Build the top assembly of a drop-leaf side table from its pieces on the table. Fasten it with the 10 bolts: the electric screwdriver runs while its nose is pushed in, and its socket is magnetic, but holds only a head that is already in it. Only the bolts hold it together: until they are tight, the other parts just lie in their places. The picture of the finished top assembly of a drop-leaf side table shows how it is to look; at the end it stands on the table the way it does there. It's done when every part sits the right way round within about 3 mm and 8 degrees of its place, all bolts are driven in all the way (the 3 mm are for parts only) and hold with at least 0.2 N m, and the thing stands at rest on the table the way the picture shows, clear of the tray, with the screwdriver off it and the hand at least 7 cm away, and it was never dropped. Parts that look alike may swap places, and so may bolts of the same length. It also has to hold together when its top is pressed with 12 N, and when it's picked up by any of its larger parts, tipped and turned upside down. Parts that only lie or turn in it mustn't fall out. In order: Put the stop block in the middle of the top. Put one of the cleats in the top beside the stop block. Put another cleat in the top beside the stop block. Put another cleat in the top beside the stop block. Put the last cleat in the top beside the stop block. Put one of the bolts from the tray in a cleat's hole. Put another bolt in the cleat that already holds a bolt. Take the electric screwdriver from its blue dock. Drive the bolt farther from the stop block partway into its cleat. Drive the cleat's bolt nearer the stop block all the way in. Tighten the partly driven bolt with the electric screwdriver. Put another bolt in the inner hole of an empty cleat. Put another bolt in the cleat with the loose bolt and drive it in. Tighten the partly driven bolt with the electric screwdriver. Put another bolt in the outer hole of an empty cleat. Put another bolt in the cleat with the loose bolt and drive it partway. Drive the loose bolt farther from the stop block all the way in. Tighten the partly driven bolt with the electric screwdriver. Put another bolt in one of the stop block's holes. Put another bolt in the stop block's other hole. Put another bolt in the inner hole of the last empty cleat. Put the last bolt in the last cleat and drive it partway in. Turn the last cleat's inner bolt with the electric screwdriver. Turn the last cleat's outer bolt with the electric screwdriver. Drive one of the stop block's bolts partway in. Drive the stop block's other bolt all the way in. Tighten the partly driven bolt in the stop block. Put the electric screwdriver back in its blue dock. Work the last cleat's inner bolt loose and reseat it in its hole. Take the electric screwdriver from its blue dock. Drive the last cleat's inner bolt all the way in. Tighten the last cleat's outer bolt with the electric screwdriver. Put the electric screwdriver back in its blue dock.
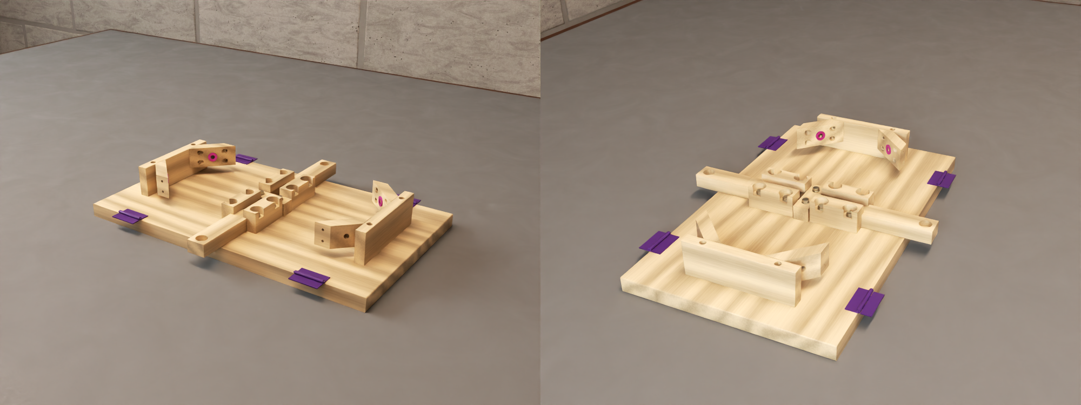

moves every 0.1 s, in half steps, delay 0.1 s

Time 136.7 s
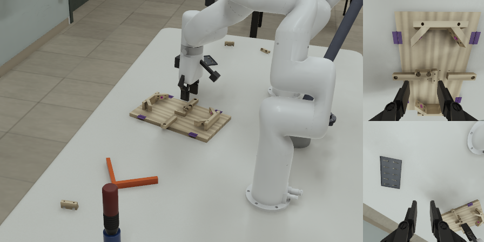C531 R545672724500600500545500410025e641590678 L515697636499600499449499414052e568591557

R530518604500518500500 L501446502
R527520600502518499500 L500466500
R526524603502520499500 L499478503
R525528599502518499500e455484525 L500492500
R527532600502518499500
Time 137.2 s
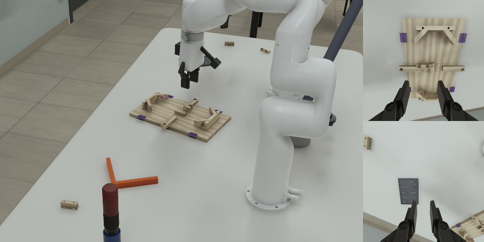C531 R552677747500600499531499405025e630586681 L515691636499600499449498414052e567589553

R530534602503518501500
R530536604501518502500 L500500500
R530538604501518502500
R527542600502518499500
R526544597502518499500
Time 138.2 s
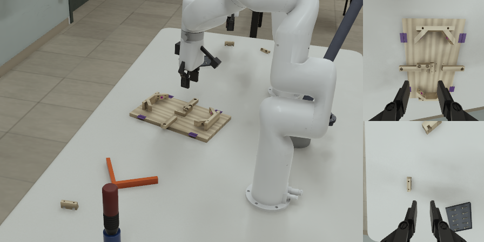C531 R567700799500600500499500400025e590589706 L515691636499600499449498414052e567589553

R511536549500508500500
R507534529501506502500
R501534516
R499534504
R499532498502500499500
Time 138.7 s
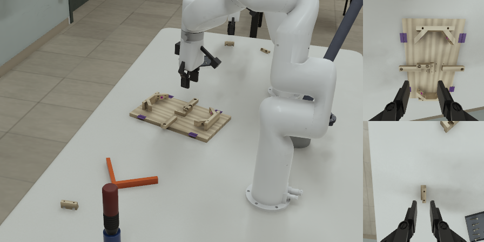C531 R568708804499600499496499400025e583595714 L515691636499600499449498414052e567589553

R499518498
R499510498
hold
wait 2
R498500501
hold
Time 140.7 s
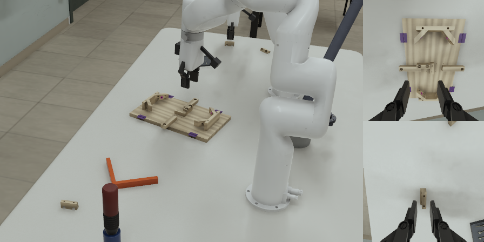C531 R567713804500600500496500400025e581596715 L515691636499600499449498414052e567589553

R499526498499500498500
R499524498
R496520501
R499516503
R498510501
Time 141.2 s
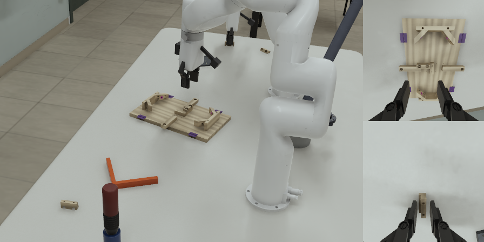C531 R567719804500600500496500400025e579599718 L515691636499600499449498414052e567589553

hold
hold
R502500499500500500475
hold
hold
hold
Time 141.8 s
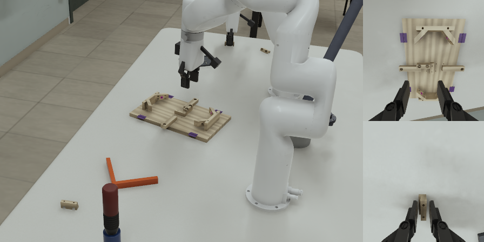C531 R567719804500600500496500400010e579599718 L515691636499600499449498414052e567589553

hold
hold
hold
hold
hold
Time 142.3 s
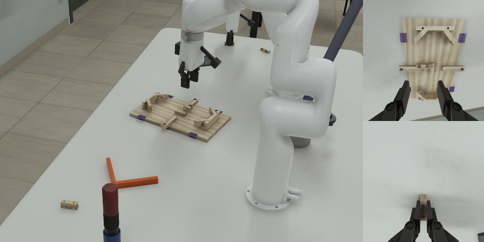C531 R567719804500600500496500400010e579599718 L515691636499600499449498414052e567589553

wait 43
R500498500
R500494500
R498484501
R500466500
R497454499
R498452492498500501500
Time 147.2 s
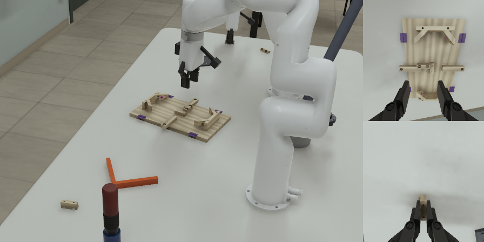C531 R567714804500600500496500400010e581596715 L515691636499600499449498414052e567589553

R493460477492500500500
R487462458486502502500
R478464438480502504500
R472462417475502506500
R469458407471504507500
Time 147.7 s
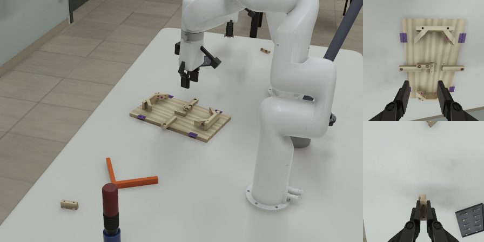C531 R564703794498599490495490401010e587591708 L515691636499600499449498414052e567589553

R468458397469504508500
R466456393466504506500 L500500500500500500503
R466460391464502507500 L499498498501500497500
R465460394466502506500 L499494498505496494500
R465460394466504506500 L498488492511486488500
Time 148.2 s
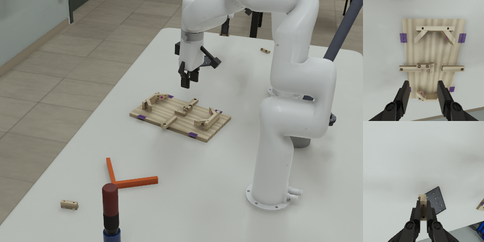C531 R554692765490592462493461408010e596586700 L515690636501600500450500413055e567588552

R462460392466504506500 L498484488515478481500
R464462392464504507500 L492476482521468473500
R465464394464502507500 L491468480525462465500
R463464396464502507500 L488464474525458461500
R462466392464502507500 L490462474527454458500
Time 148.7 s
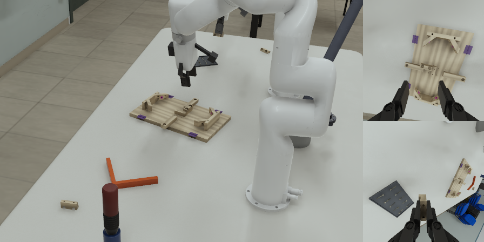C531 R545682737484576437494436424010e602584696 L514684632522595521480526405055e562585542

R460466391466504506500 L489464472524452457500
R461468389464502505500 L488464470522452455500
R461470389464502505500 L489464472519452454500
R465472394466504506500 L487466473519452454500
R464472392466504506500 L487466471517452453500
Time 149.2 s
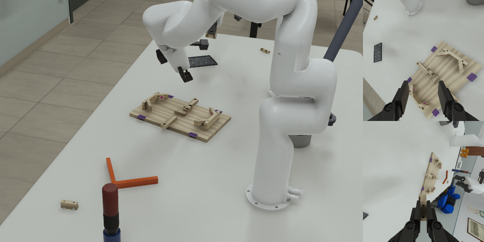C531 R536675712480556420495417444010e606583693 L511675625539578549528540413055e560584530

R464474392464502507500 L484464469517452453500e495498449
R462478392464502505500 L485466473515454455500
R461480391464502505500 L484470469515454453500
R465484396466504504500 L487468471515456453500
R465486396464504505500 L485468467516454451500e504508432
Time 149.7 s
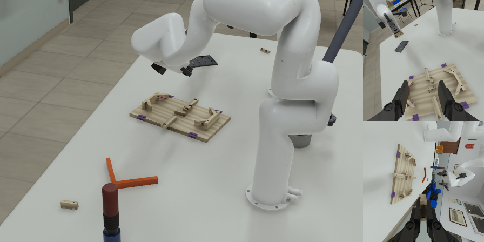C531 R526668685477528407499404471010e604583691 L507666618540552575575528440055e559584516

R463490394464502505500 L484468469517458455500
R461492389464502505500 L487474471517462459500
R461492389466502504500 L491482484513472469500
R460496387466502504500 L495492497510480478500
R462498392466502504500 L502500520507490487500
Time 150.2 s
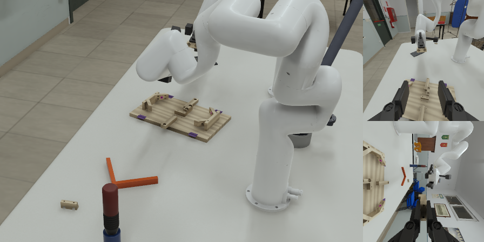C531 R516665657476498403503400501010e591585690 L503660612527529592596503471055e561586504

R467502401468502504500 L508508533
R473502420474502504500 L512510538
R481504439482502502500 L506508532500498500500
R487502464490502501500 L505506523
R495502483 L504504511
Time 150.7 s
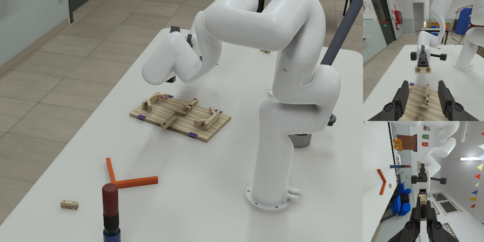C531 R509665635476475406506403524010e578590688 L505661619525527593597499474055e559585510

R497502497498502501500 L501502504
hold
L500500500
hold
hold
hold
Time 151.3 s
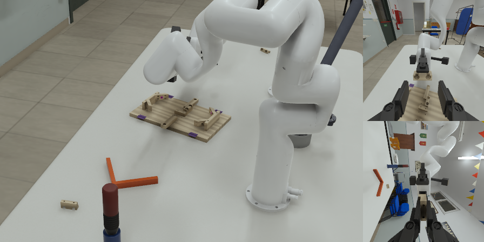C531 R509665634476474407506403525010e577591688 L505662620525527593597499475055e559585511

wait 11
L501500502
L499500504
L502502512
L503504518
L505506523
L506506525502502499500
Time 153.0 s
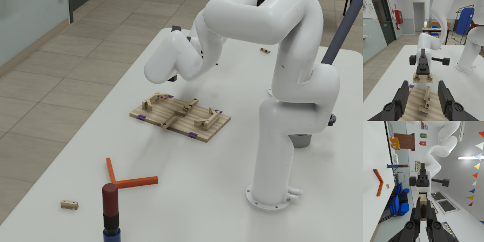C531 R509665634476474407506403525010e577591688 L506663624525527593597499474055e559584514

L505506523
L503504518
L502500512
L502502508
hold
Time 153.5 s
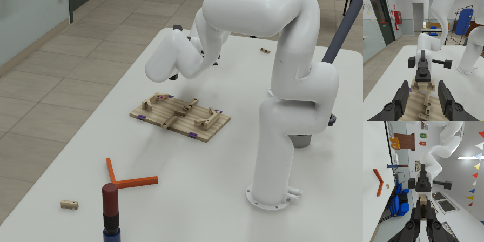C531 R509665634476474407506403525010e577591688 L507664628526526593596499474055e558584520

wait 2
L500500500500500500460
L500500500500500500460
L500500500500500500460
hold
L500500500500500500460
L500500500500500500490
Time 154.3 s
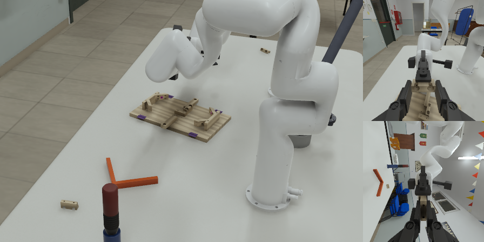C531 R509665634476474407506403525010e577591688 L507664628526526593596499474044e558584520

L500500500500500500490
L500500500500500500490
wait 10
R500500500500500500514
R500500500500500500512
hold
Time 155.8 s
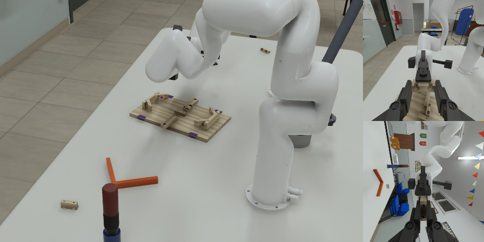C531 R509666634476474407506403525010e577591688 L507664628526526593596499474043e558584520

hold
hold
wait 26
R501500504
R503502510 L499500498497498499500
R506508525 L496500495490496495500
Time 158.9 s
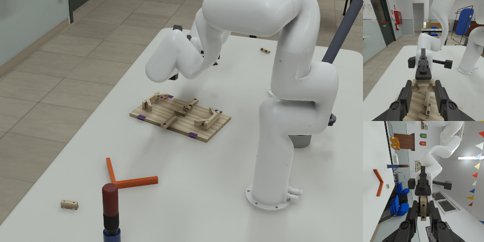C531 R509666635476474407506403525022e577591688 L507664628526526593596499474043e558584520

R512516544 L493502492479492488500
R515518560502500499500 L490504488469486482500
R518516564504500501500 L489508485457480478500
R515508556514500504500 L486514481450474476500
R517500547527500506500 L485520486448470474500
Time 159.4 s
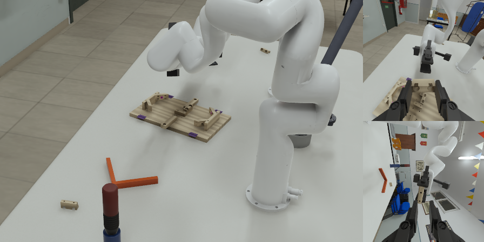C531 R513669649475478406507402521022e577591692 L504666624519549585597477491043e561584512

R520492542542500508500 L486528490446466475500
R523490545554500510500 L489536493445464478500
R527486552563498514500 L492544496445462479500
R528488556567496513500 L494550500446460481500
R528492556569494512500 L494558502447458483500
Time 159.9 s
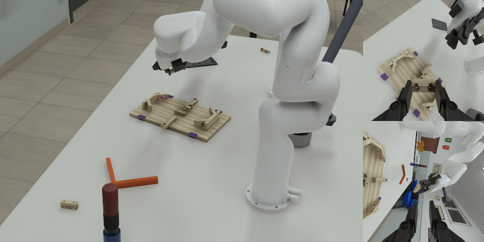C531 R519667661476520405517405475022e606583688 L501675623509581557586465536043e564583520

R528494556571490511500 L497566505446456488500
R528496556570486509500 L498572507447458491500
R528496562570482509500 L498574513448458493500
R532502561569480506500 L498572513453460496500
R531502559566478504500 L500562513460466498500
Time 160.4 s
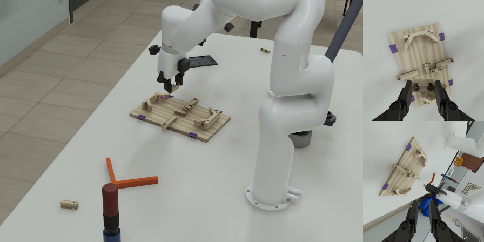C531 R527666677482570431530437428022e630586681 L501694625502599516562486577043e559586542

R533504557568476502500 L501554510468476499500
R531506557566472498500 L499546509479484500500e497522558
R529510554563472495500 L499538504
R528512556563472493500e517510482 L499534503498498501500
R524512549556476491500 L498528501
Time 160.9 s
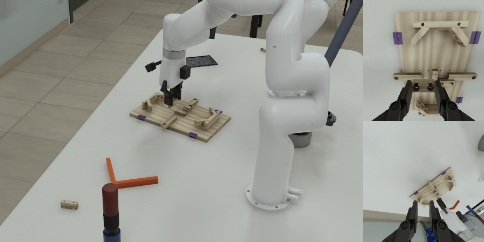C531 R534668691492595471547478414022e639590674 L501704627501600500552499586043e557591555

R521510540545478490500 L500520500
R514506525529484493500 L500508500
R509504514517492495500 L500502500
R504504505
R503504501503498497500
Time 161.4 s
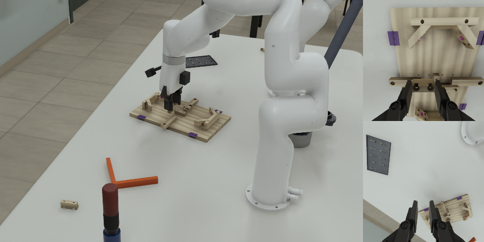C531 R538669699499600499557500418022e640590672 L501708627501600500552499586043e557592557

hold
hold
hold
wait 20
L500502500
hold
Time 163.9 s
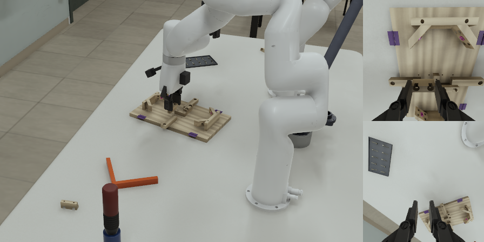C531 R538670699500600500558500419022e640590672 L501708627501600500552499586043e557592557

L502508499
L502512499
L502518499
L498516501
L498518501
